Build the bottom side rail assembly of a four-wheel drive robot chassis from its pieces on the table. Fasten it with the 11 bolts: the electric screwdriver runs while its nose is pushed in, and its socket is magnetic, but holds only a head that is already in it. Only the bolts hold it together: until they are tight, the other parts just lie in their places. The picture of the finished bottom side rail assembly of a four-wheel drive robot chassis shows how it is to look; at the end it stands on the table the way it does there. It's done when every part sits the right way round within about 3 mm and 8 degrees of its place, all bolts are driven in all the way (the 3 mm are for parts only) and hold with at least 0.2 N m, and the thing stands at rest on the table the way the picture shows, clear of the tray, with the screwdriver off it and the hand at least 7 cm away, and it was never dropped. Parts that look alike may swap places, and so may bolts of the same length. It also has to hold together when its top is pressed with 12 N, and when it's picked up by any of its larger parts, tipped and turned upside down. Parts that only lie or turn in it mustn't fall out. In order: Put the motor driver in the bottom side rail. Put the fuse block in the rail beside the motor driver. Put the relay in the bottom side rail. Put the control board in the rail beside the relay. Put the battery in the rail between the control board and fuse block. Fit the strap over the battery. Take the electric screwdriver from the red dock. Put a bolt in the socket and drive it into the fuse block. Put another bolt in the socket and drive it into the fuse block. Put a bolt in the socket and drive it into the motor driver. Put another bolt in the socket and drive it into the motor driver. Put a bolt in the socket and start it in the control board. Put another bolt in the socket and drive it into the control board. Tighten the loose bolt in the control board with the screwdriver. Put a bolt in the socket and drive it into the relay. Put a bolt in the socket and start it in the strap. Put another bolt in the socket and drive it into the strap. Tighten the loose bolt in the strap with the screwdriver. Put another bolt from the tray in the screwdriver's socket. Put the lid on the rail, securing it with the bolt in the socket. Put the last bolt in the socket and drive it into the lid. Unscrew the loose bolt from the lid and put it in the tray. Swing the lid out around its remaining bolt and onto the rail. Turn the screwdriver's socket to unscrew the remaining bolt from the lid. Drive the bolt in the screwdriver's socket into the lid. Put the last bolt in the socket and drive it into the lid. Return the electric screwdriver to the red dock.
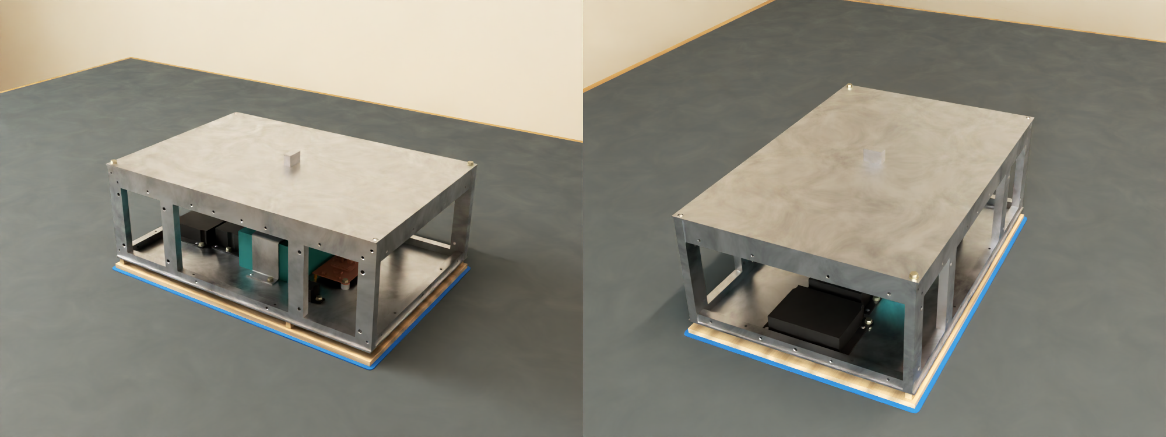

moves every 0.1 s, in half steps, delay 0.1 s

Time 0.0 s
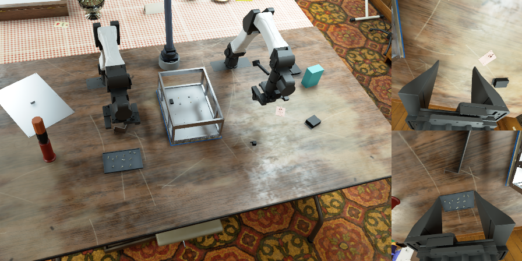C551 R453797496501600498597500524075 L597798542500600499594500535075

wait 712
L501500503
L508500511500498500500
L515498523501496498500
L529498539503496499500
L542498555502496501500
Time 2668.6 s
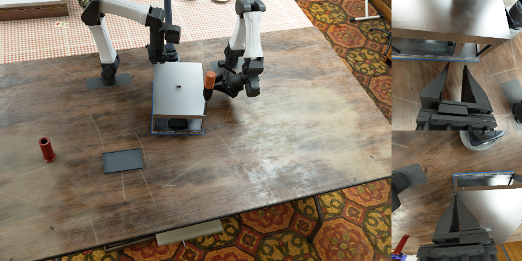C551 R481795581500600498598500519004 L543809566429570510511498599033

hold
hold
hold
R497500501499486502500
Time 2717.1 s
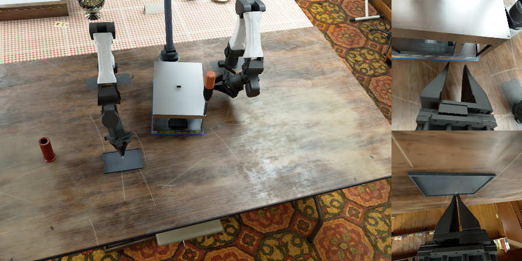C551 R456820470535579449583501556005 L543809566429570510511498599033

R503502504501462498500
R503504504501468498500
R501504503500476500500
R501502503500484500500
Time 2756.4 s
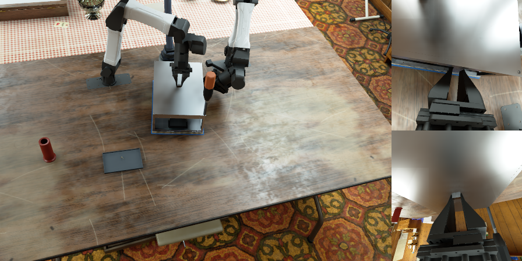C551 R508795545499588452600503503017 L531810567431572500497497600016

hold
hold
hold
hold
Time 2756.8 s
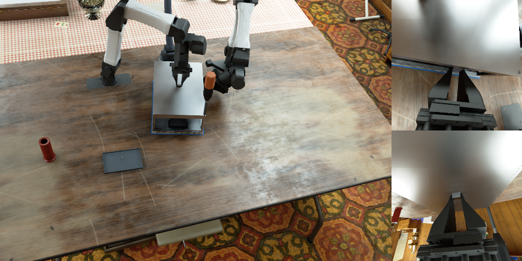C551 R508795545499588452600503503017 L531810567431572500497497600016

hold
hold
hold
hold
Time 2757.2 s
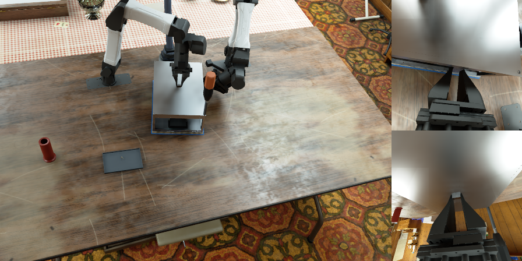C551 R508795545499588452600503503017 L531810567431572500497497600016

hold
hold
hold
hold
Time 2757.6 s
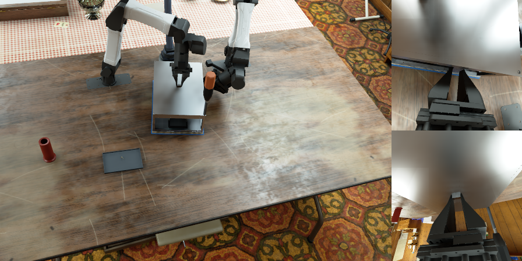C551 R508795545499588452600503503017 L531810567431572500497497600016

hold
hold
hold
hold
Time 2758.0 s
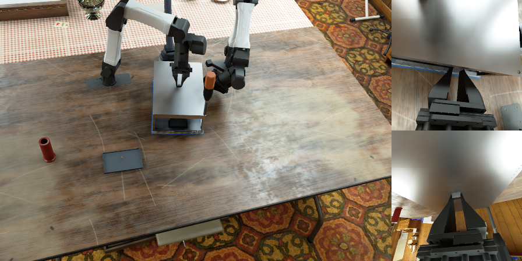C551 R508795545499588452600503503017 L531810567431572500497497600016

hold
hold
hold
hold
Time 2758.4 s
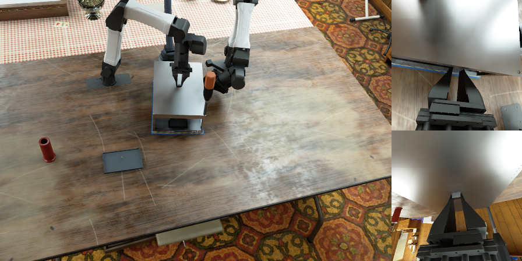C551 R508795545499588452600503503017 L531810567431572500497497600016

hold
hold
hold
hold
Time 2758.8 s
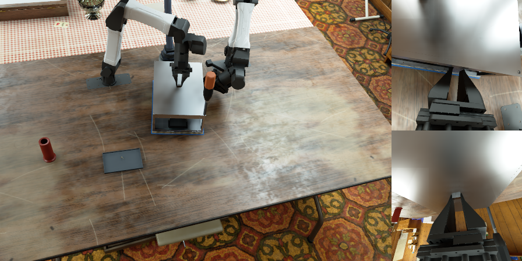C551 R508795545499588452600503503017 L531810567431572500497497600016

hold
hold
hold
hold
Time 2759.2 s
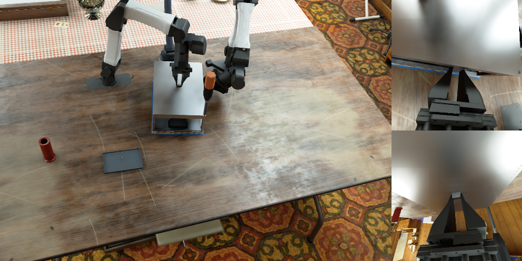C551 R508795545499588452600503503017 L531810567431572500497497600016

hold
hold
hold
hold
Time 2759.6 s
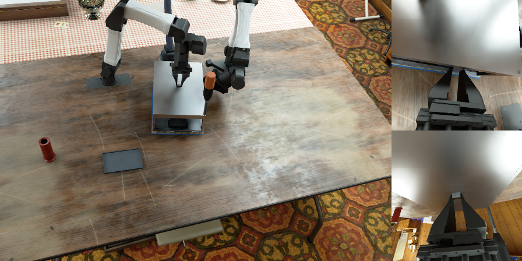C551 R508795545499588452600503503017 L531810567431572500497497600016

hold
hold
hold
hold
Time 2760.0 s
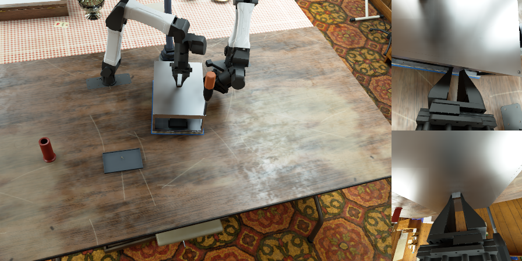C551 R508795545499588452600503503017 L531810567431572500497497600016

hold
hold
hold
hold
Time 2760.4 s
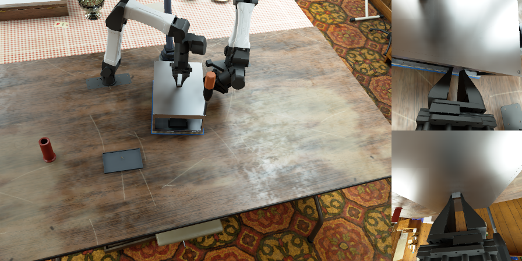C551 R508795545499588452600503503017 L531810567431572500497497600016

hold
hold
hold
hold
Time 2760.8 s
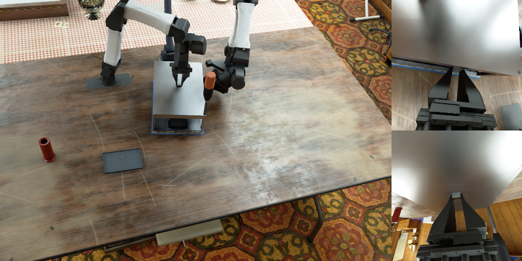C551 R508795545499588452600503503017 L531810567431572500497497600016

hold
hold
hold
hold
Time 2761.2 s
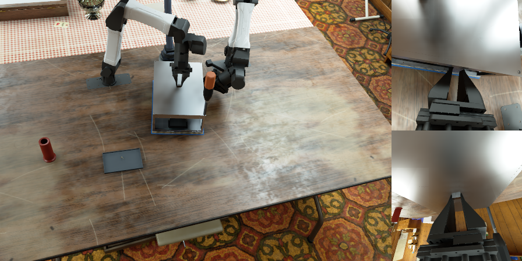C551 R508795545499588452600503503017 L531810567431572500497497600016

hold
hold
hold
hold
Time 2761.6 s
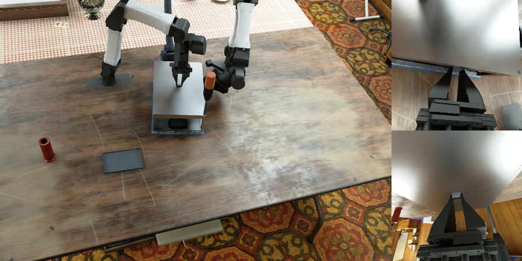C551 R508795545499588452600503503017 L531810567431572500497497600016

hold
hold
hold
hold
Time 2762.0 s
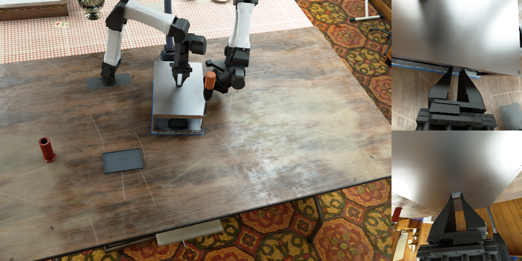C551 R508795545499588452600503503017 L531810567431572500497497600016

hold
L530544504
R511470465478504491500 L536550505505496467500
R510468462477504493500 L541556507505496462500
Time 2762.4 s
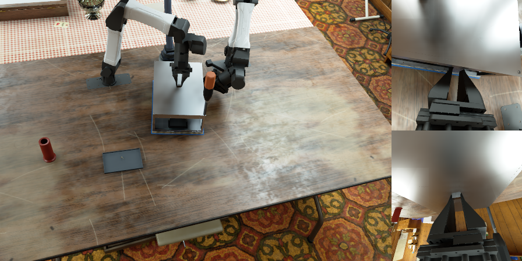C551 R508795545499588452600503503017 L531810567431572500497497600016

R506468461474504494500 L542558510506496461500
R503466459473504495500 L542560510506496458500
R500464455470504496500 L544562511506498456500
R498462454470504498500 L546566512507498454500
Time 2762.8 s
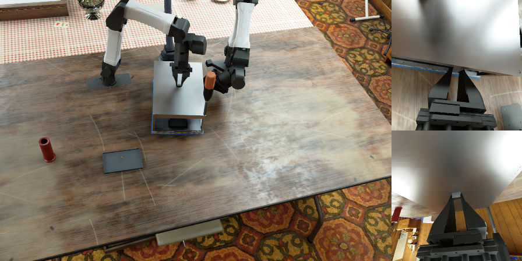C551 R508795545499588452600503503017 L531810567431572499496498600016

R496460451468504497500 L549568514508498453500
R492458449467504499500 L551570514
L551570514509496451500
R492460449
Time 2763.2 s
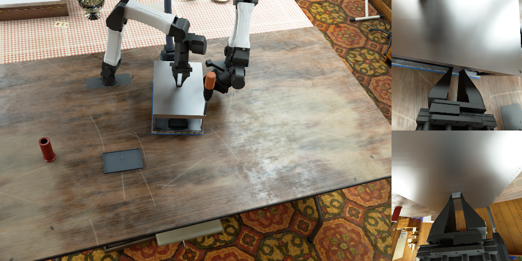C551 R508794545499587451600503503017 L531810567431572499496498600016

hold
R492460449
hold
hold
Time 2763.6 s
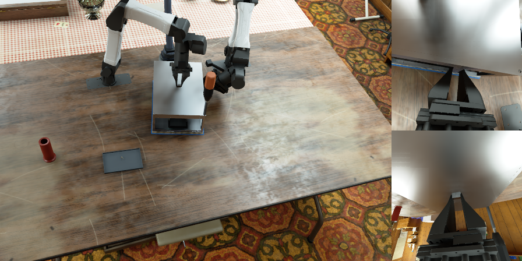C551 R508794545499587451600504503017 L531810567431572499496498600016

hold
hold
hold
hold
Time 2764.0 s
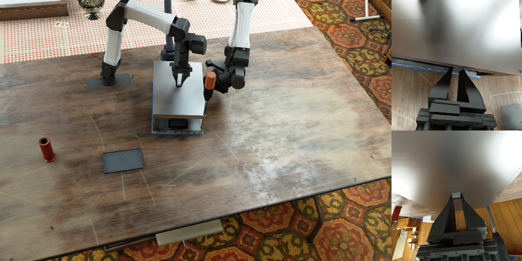C551 R508794545499587451600504503017 L531810567431572499496498600016

hold
hold
hold
hold
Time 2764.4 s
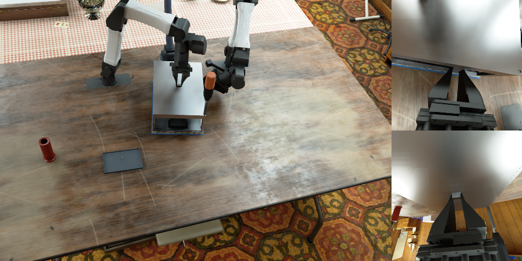C551 R508794545499587451600504503017 L531810567431572499496498600016

hold
hold
hold
hold
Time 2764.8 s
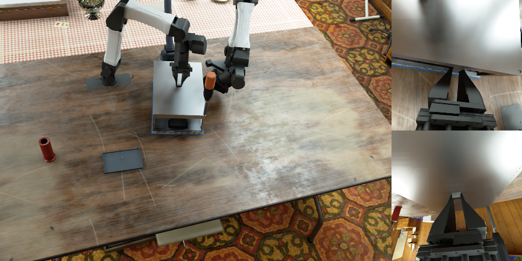C551 R508794545499587451600504504017 L531810567431572499496498600016

hold
hold
hold
hold
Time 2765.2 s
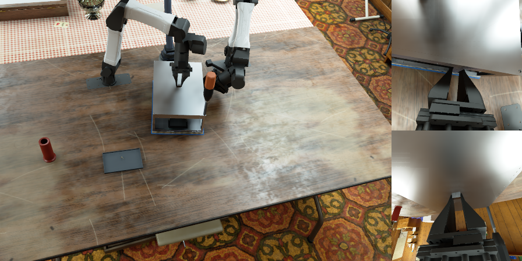C551 R508794545499587451600504504017 L531810567431572499496498600016

hold
hold
hold
hold
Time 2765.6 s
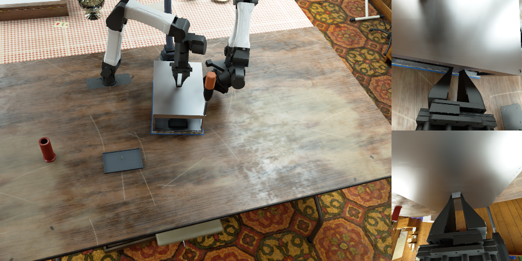C551 R508794545499587451600504504017 L531810567431572499496498600016

hold
hold
hold
hold
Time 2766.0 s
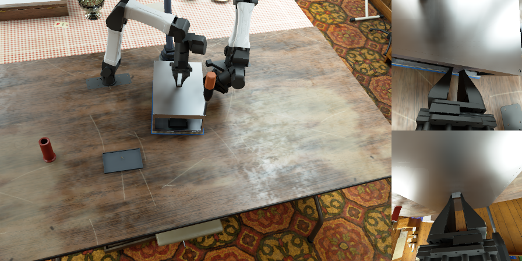C551 R507794545499587451600504504017 L531810567431572499496498600016

hold
hold
hold
hold
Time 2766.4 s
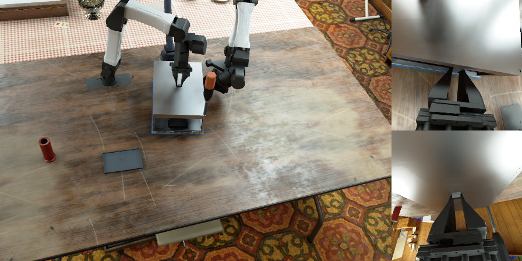C551 R507794545499587451600504504017 L531810567431572499496498600016

hold
hold
hold
hold
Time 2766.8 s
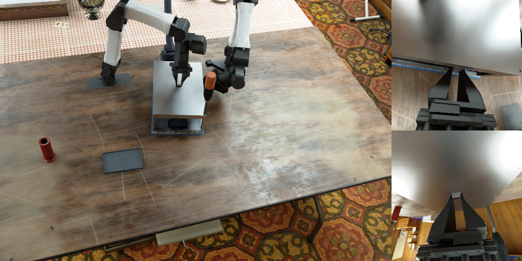C551 R507794545499587451600504504017 L531810567431572499496498600016

hold
hold
hold
hold
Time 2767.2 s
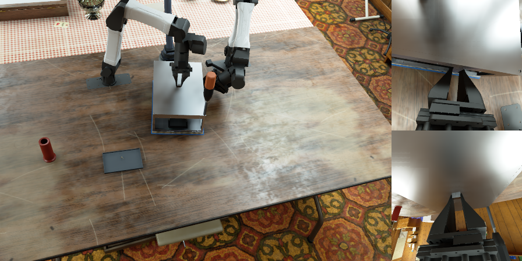C551 R507794545499587451600504504017 L531810567431572499496498600016

hold
hold
hold
hold
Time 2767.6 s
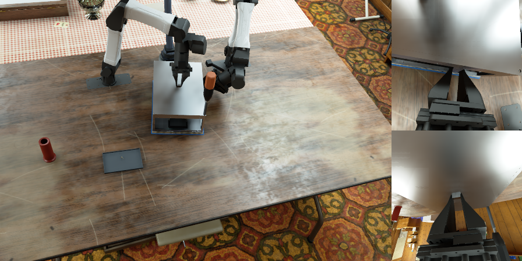C551 R507794545499587451600504504017 L531810567431572499496498600016

hold
hold
hold
hold
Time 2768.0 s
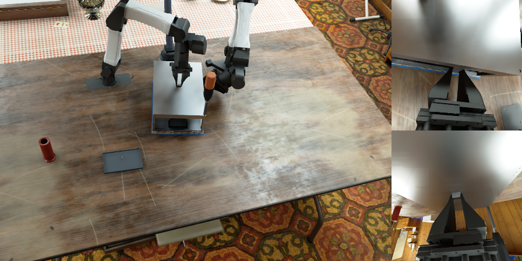C551 R507794545499587451600504504017 L531810567431572499496498600016

hold
hold
hold
hold
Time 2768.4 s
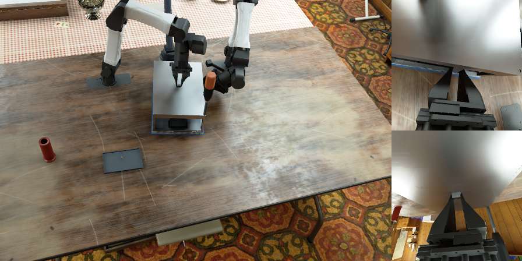C551 R507794545499587451600504504017 L531810567431572499496498600016

hold
hold
hold
hold
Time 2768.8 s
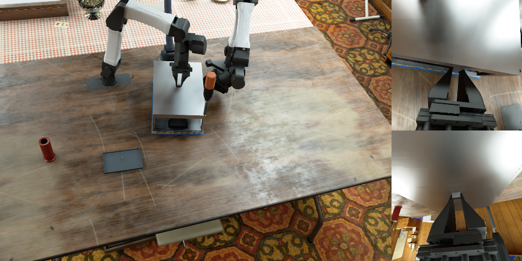C551 R507794545499587451600504504017 L531810567431572499496498600016

hold
hold
hold
hold
